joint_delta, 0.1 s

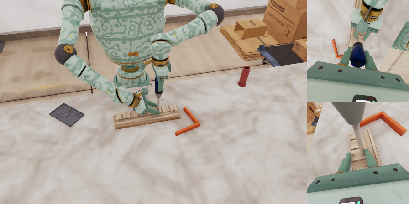R joints 79 18 -117 76 -29 22 -99, 471 55 791, -1 80 -59, 100 0 0, 40. L joints 100 21 -99 93 122 -98 12, 487 63 955, -1 -1 -100, -100 -1 1, 37. Torso joints 317. Base. Camera 1365 -165 1711, -71 16 -69, 22 98 0

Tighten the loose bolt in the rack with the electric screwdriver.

R500502501502501502500461 L497500498501492502500490
